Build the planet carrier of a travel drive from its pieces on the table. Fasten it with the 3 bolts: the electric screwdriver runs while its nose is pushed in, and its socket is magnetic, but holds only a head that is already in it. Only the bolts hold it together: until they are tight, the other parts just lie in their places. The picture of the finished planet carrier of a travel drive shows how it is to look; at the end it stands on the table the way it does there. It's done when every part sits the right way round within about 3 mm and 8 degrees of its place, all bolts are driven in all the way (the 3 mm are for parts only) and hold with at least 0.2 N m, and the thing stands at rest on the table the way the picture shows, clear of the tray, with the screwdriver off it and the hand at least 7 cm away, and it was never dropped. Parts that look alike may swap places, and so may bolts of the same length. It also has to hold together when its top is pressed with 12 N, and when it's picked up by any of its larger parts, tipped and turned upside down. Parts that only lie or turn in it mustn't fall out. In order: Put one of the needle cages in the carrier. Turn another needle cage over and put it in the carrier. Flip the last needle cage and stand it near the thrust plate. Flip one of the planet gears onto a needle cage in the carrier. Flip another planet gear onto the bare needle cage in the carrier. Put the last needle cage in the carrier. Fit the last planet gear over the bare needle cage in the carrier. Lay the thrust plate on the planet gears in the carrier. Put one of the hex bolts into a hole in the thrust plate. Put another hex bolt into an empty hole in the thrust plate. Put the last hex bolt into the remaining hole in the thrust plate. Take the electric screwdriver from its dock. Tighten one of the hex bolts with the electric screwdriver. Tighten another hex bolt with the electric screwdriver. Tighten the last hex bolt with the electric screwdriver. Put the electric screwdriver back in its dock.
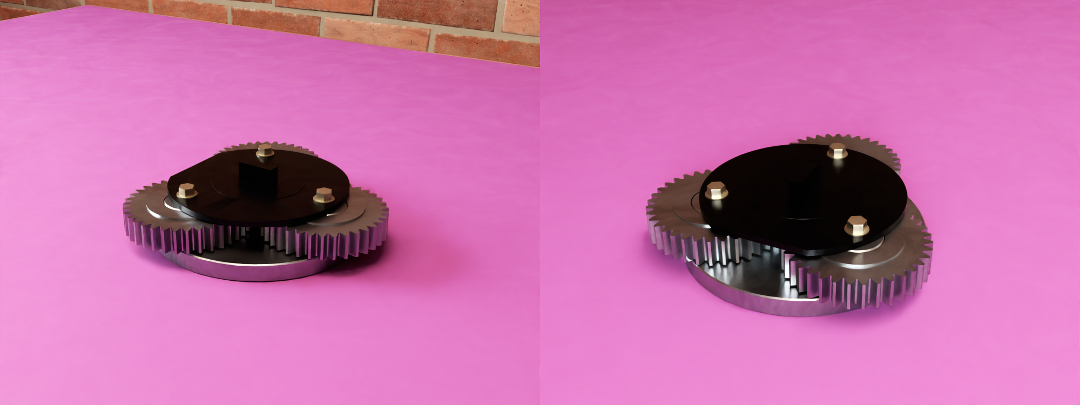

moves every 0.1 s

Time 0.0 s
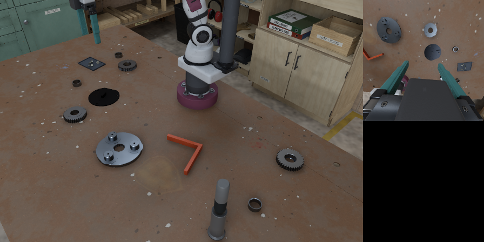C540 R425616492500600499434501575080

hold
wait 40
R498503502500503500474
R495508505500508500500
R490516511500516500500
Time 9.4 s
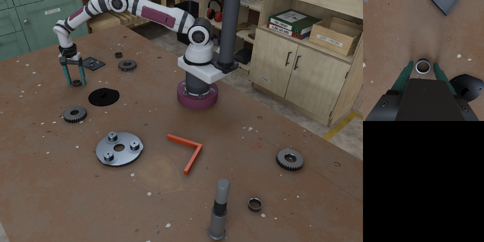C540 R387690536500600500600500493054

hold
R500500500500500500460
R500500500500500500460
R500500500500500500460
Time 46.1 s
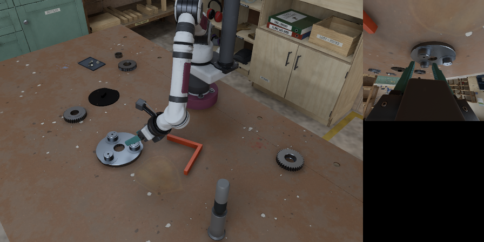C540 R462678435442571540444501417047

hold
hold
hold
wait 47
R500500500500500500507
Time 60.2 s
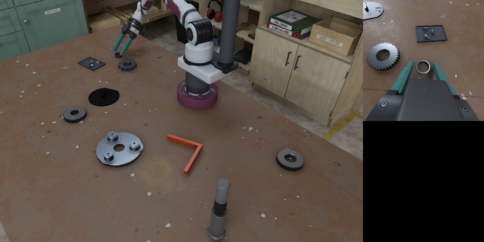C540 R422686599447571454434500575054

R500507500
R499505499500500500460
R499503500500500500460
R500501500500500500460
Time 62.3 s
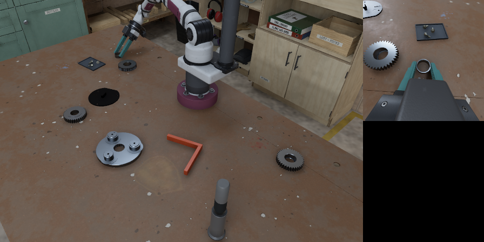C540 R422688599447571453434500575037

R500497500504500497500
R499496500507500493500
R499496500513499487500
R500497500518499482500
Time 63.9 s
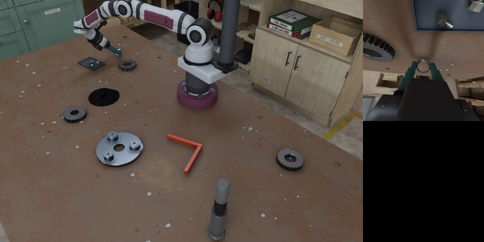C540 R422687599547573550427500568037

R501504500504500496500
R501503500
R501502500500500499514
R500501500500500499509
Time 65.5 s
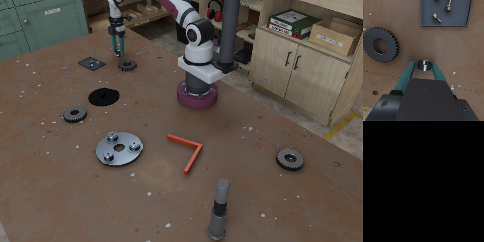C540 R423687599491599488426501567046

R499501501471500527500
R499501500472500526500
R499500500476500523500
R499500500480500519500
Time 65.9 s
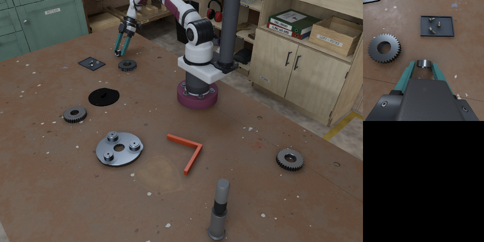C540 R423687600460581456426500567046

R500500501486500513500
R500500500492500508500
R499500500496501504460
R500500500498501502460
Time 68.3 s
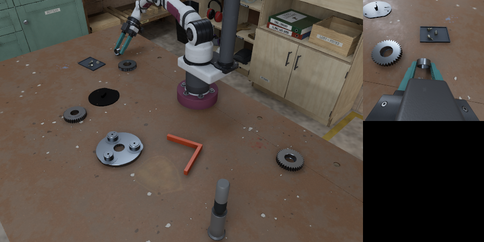C540 R422684599454572448427502568037

R493486486499505484500
R491490477499508476500
R492495469500511470500
R494499463501513466500
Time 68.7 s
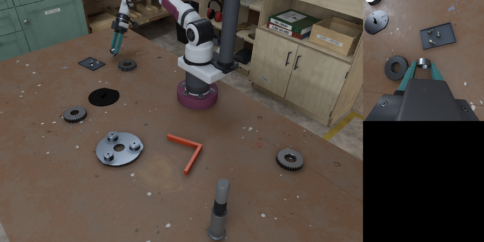C540 R419681589475584453442526577037

R499502458503514464500
R504503455504515464500
R510501452506515465500
R515500450508516465500
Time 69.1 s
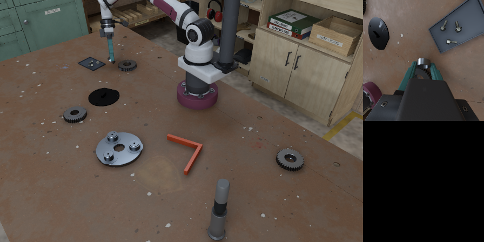C540 R420682571510591461478540589037

R521499450509516466500
R525500451510515466500
R530501453512514468500
R534502456513513470500
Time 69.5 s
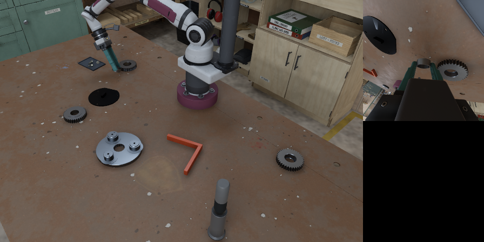C540 R429682553539587469510530595037

R535502460513512473500
R534503464512510475500
R529506472509508481500
R522509481507505487500
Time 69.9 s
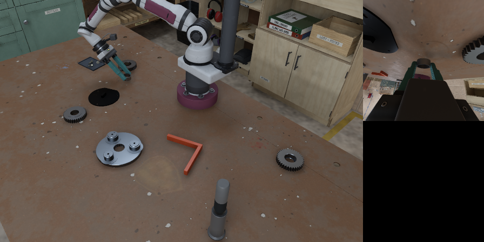C540 R442684539562574476530506595037

R512510490504503492500
R504510496
R500509499
R500507500
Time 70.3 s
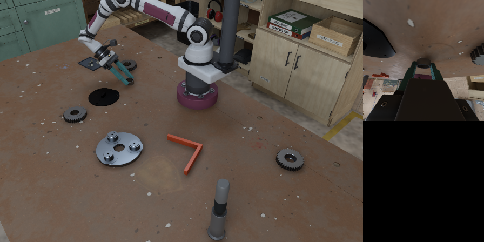C540 R445688536567570476533501594037

R500504501
R500502500500500500514
R499501500500500500513
hold
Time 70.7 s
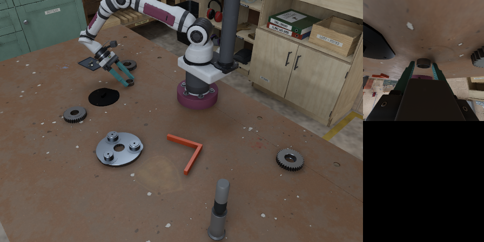C540 R445689536567570476533501594047

hold
hold
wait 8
R500498500
R500495501
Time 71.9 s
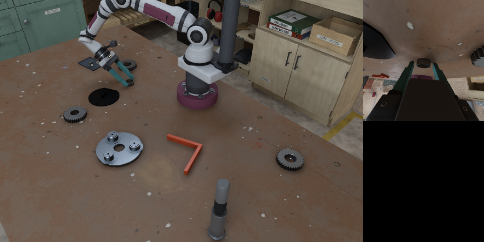C540 R445689537567571476533501594050

R500491501
R501485500
R501482500
R501483500
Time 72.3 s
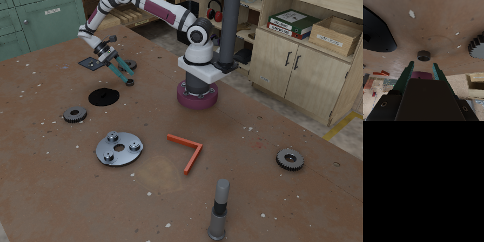C540 R445683537566571476533501594050

R501487500
hold
hold
hold
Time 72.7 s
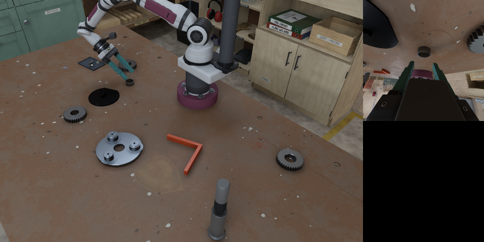C540 R445680537567571476533501594050

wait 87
R500500501500500500494
R498500506501500504500
R495500512503500509500
R491499524506500518500
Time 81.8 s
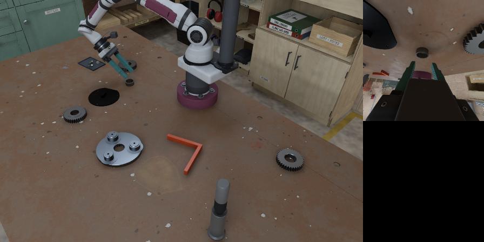C540 R444680538564573477533501594044

R487498537509500527500
R483498547512500534500
R482498551513500536500
R484500546511500532500
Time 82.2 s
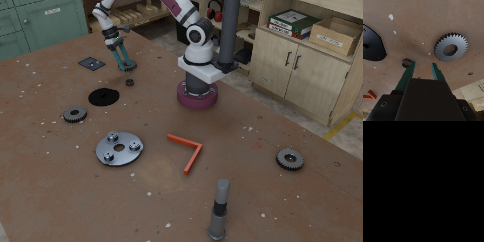C540 R439680554531594488533501595044

R487502536509500525500
R492503522506500515500
R496503510504500507500
hold
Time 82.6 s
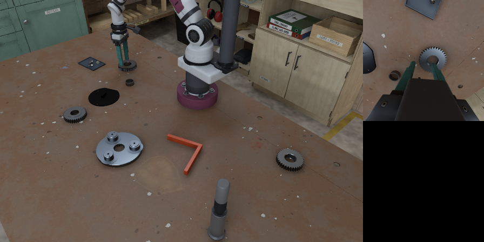C540 R435680567501600498533501594044

hold
hold
hold
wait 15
R500501500
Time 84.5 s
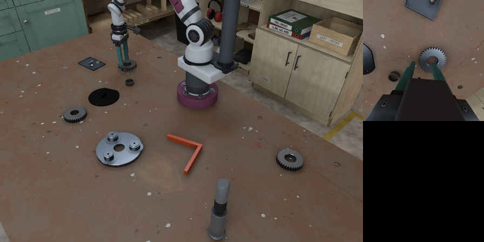C540 R435681567500600500533500595044

R500504500
R499507499
R499510498
R499512498
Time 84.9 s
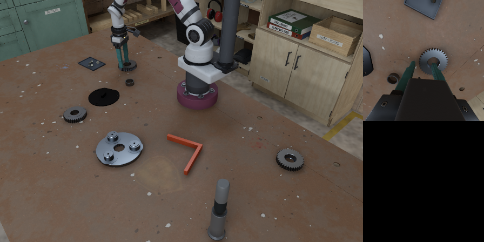C540 R435684566501600500533500595044

R499513499
R499512499500500501500
R500510499
R501507500
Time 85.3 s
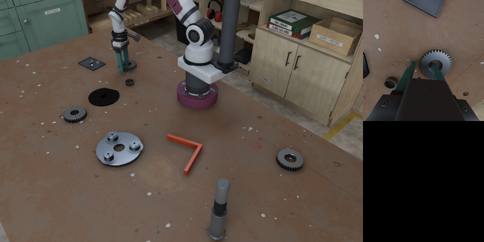C540 R434689566500600500533500595044

R500505501
hold
hold
R500500500500500500460
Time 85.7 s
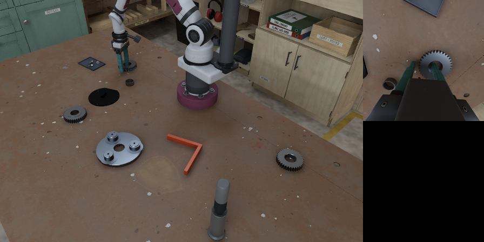C540 R434689566500600500533500595044

R500500500500500500460
R500500500500500500462
hold
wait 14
R499498499
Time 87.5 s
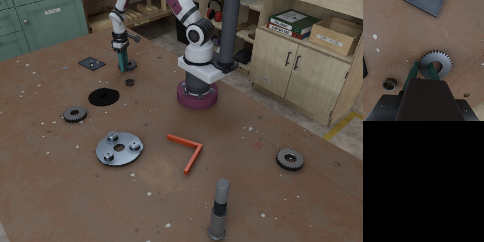C540 R434690566500600500532500595026

R499492499499500500500
R500485499
R501479496495500502500
R503474491489500504500
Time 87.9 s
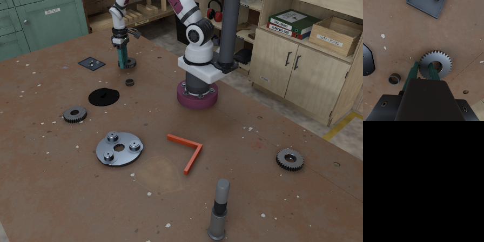C540 R435684564498600494532507594026

R504474484481500506500
R505478479474500508500
R506481476470500510500
R506481476468500511500
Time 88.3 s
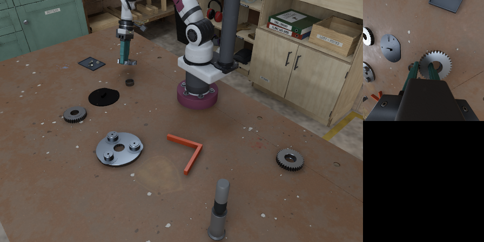C540 R437675556485589458529545585026

R506481476468500511500
R506481476468500511500
R507483477468500511500
R507484479467500511500
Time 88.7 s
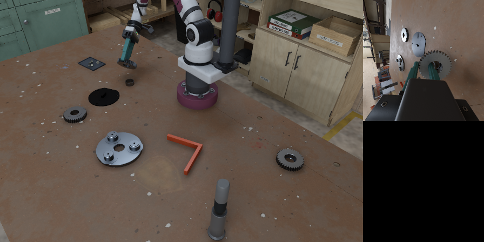C540 R439669547474563427520578560026

R507485480467500511500
R507486481467500511500
R508489482470500510500
R508493485474500508500
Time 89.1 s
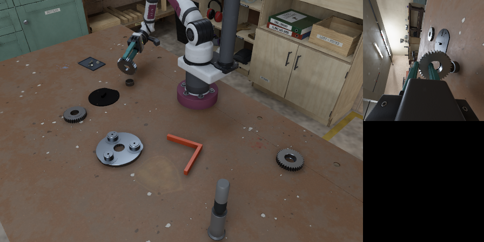C540 R442663538467515407504599515026

R506498489481500506500
R504502495488500504500
R502504498494500502500
R501504500
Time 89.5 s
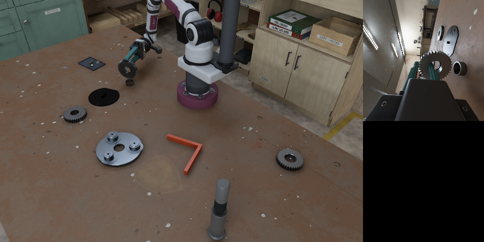C540 R444665536467499406499600500026

hold
R500500500
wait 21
R500500500
hold
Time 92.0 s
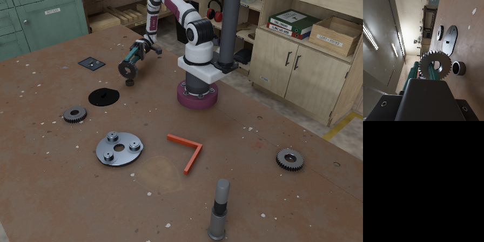C540 R444665536467500406499600500026

R501501499500500501500
R501503500500500503500
R501505501500500504500
R501506501501500503500
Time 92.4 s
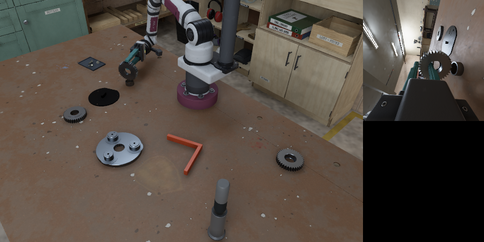C540 R444667537467499406496600500026

R502506500501500503500
R501505499
R500503499
R500502499500500501500
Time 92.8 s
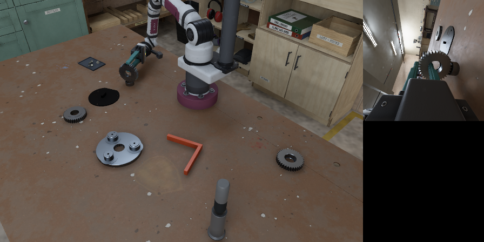C540 R445669536467499406493600502026

R501501500
R501501500
hold
hold
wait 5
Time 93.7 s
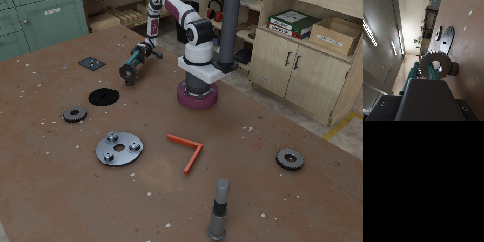C540 R445669536467499406492600501026

R500501499500500500515
R500502499
hold
R500501500501499499500
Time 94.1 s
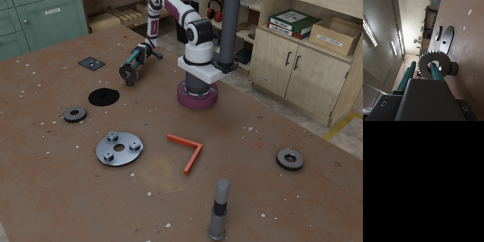C540 R445670536467499406492600501041

hold
R501500501500500500500
R502500503
R502500505
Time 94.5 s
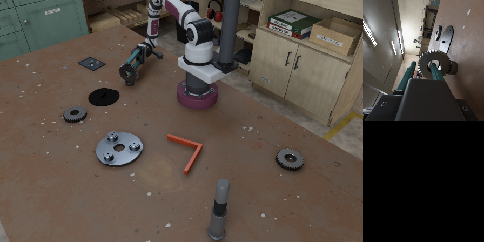C540 R445670537467499406493600502041

R502500508
R503500511500500499500
R503500514500500497500
R503499515504500495500
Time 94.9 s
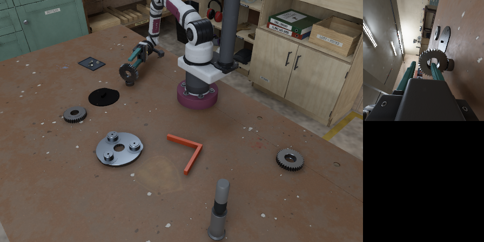C540 R446670542467500406496600502041

R502497513509500493500
R501494508517500491500
R500492504525501489500
R499491500531501488500
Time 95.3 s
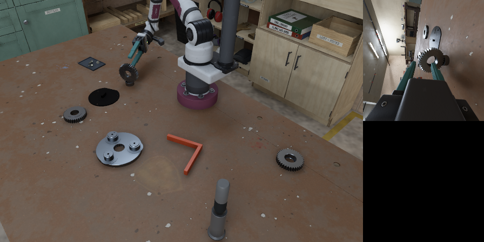C540 R447667545468531410509595529041

R499491498534500488500
R499492496536499488500
R498493494536499488500
R498493492535499487500
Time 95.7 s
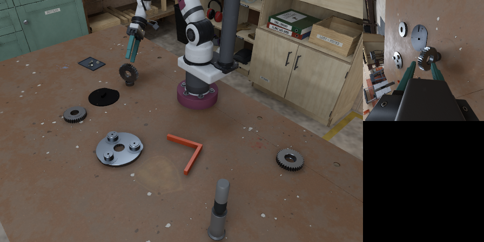C540 R446664542478575438524566571041

R497493491535499487500
R497493491534500488500
R497494491533500489500
R497497491531500490500
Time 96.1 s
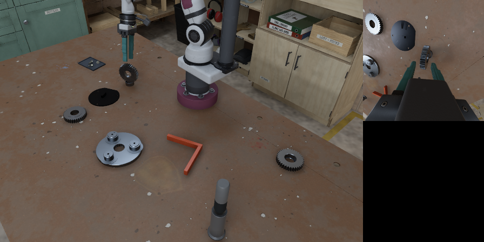C540 R445661538494598480531520593041

R496499491530500490500
R496500491529500490500
R496501491530500490500
R496503492532501490500
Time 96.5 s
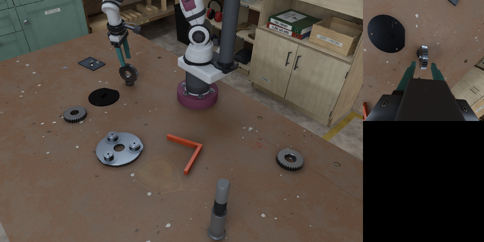C540 R443662534509597523530475592041

R496503493534501489500
R496504493535500489500
R496505492536500489500
R497507493536500489500
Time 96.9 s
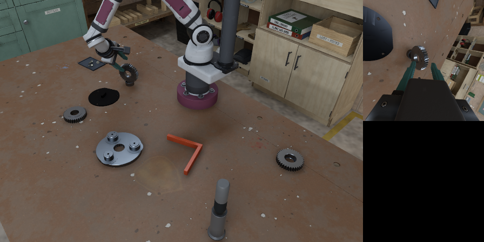C540 R441664530524571567523429567041

R498509494536500489500
R499510495535499488500
R500510496535499488500
R501509498531500489500
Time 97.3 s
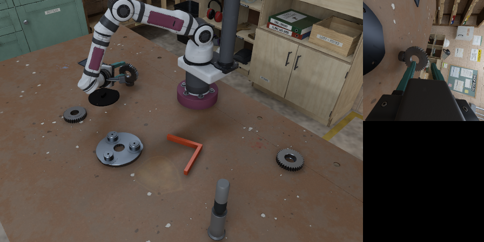C540 R441667528531531590509405530041

R502508501526500491500
R502505504518500494500
R503503506511500497500
R503502506
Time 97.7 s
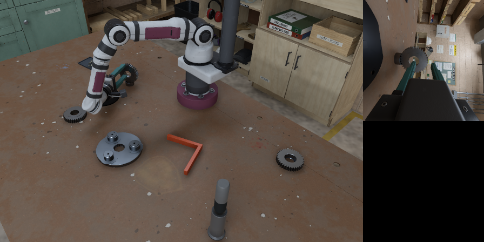C540 R442670530533501594500400501041

R502501505501500499500
hold
hold
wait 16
R500500501
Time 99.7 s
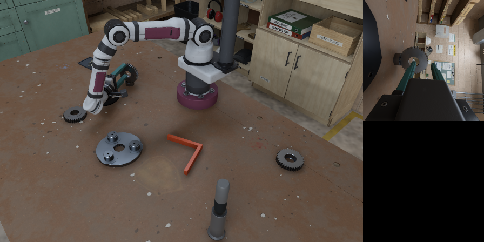C540 R442670530533501594499400501041

R501500502
R501501503
R502501505
R502501506
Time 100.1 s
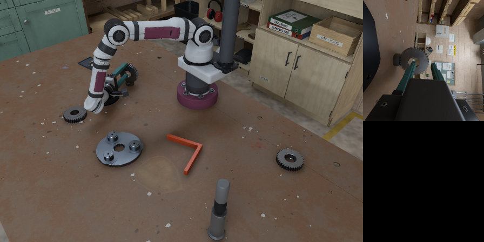C540 R443670532533501594499400501041

R503499507
R503499507
R502500507
R502500505
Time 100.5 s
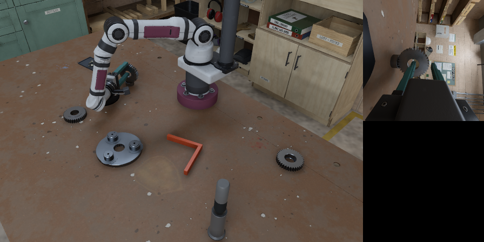C540 R443670535533501594499400501041

R501500504
hold
R500500501
R500500500500500500460
hold
